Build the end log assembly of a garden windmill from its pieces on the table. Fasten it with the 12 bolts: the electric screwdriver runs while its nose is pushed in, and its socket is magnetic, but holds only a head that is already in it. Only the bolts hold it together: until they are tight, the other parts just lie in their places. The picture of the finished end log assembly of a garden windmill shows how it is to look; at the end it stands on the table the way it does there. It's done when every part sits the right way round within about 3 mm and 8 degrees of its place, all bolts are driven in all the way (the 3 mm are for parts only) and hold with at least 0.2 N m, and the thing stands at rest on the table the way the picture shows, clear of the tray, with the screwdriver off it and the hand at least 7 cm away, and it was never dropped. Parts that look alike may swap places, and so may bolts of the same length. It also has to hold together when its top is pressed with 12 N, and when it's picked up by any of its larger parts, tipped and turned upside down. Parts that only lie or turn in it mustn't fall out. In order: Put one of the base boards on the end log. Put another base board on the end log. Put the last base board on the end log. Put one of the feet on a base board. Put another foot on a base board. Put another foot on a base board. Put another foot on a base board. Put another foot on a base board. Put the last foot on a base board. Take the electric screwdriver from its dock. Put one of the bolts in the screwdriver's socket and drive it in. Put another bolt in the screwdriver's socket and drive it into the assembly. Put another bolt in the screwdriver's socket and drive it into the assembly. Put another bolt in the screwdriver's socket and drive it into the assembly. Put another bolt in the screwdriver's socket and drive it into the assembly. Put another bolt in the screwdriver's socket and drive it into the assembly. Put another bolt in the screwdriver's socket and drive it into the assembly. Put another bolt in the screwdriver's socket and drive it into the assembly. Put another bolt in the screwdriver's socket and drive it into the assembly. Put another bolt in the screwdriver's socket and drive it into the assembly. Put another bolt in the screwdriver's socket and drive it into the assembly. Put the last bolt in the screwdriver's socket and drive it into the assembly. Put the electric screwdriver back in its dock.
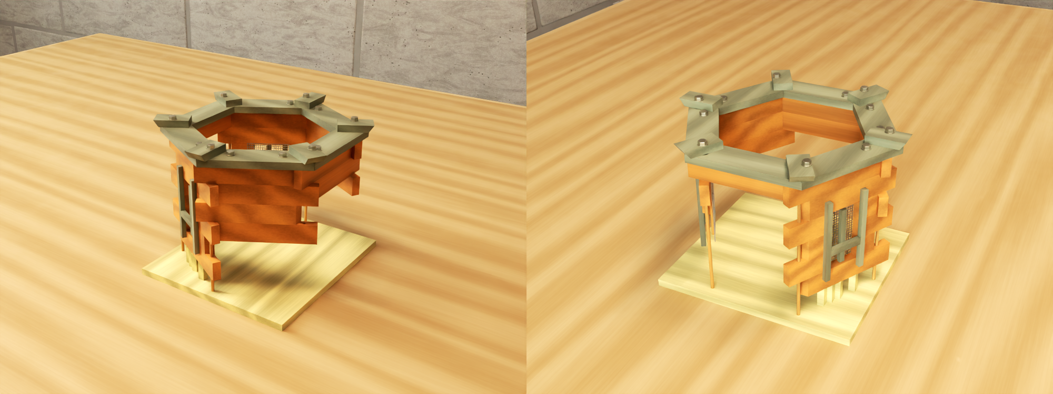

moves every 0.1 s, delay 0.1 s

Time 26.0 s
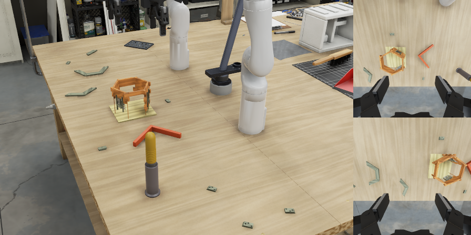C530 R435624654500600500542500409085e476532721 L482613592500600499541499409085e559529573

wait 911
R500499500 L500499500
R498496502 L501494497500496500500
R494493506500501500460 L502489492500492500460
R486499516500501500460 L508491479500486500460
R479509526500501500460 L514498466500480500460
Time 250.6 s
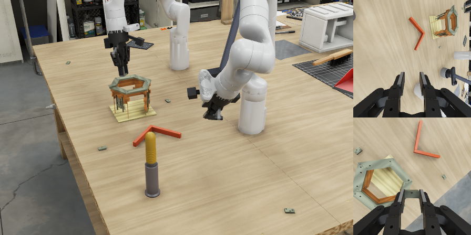C530 R449654594508598483476485404028e462548682 L524649513475579555493441581030e554540531

R503526497512492507500 L538518464487504496500
R501527497507495504500 L540520466487504495500
R500523499504498502500 L541522467486504495500
R500515499 L539524468486504495500
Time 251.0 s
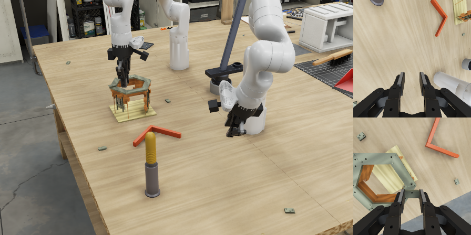C530 R450664592500600499487499401028e465556667 L541657498482589541495457590030e558540530

R501507499 L540524467487503495500
L540524466487503495500
L540524467487504495500
L538525469487504495500
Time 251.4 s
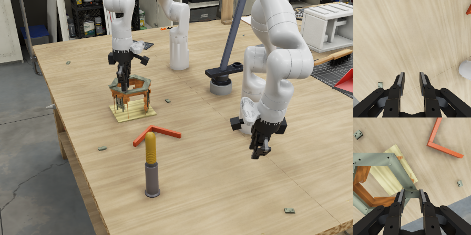C530 R450667592500600499487499401028e464558665 L556666486489596527497473596030e561542526

L537526469487504495500e503505490
L535527469487504495500
L533531471489503495500
L530535475491502496500
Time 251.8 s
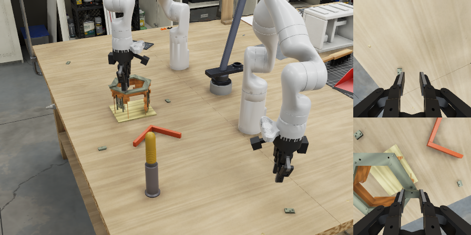C530 R450667592500600499487499401028e464558665 L573679471497600508503492600030e563544521

L522533482494502498500
L514527488496501499500
L506520494
L502515499
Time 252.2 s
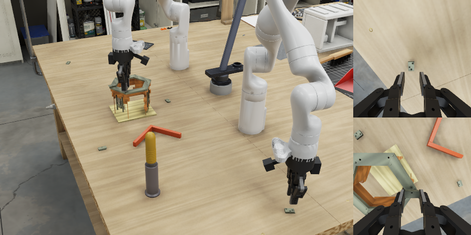C530 R450667592500600499487499401028e464558665 L582691464500600501505499600030e567551512

L500507501
L499503501
hold
hold
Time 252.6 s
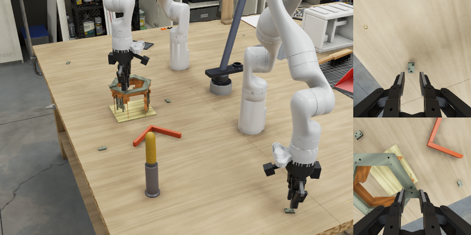C530 R450667592500600499487499401028e464558665 L582694464500600501505499600030e568552510

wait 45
R500501501
R501502501500499500500
R502504501
R501504500
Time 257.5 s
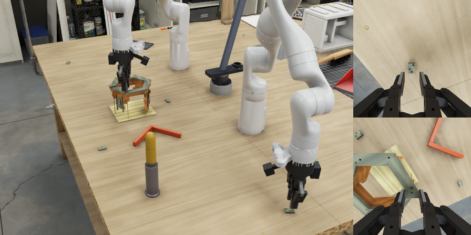C530 R450667593500600499488499401028e464558665 L582694464500600500505500600030e568552510

R500504500
hold
hold
hold
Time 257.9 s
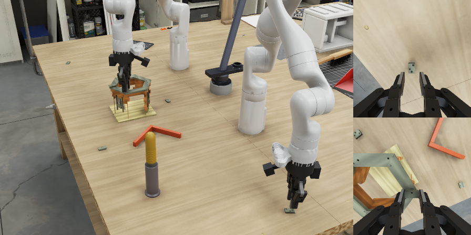C530 R450669593500600499488499401028e464558664 L582694464500600500505500600030e568552510

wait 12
R501500500
R501500500501500500500
R501500500502500500500
hold
hold
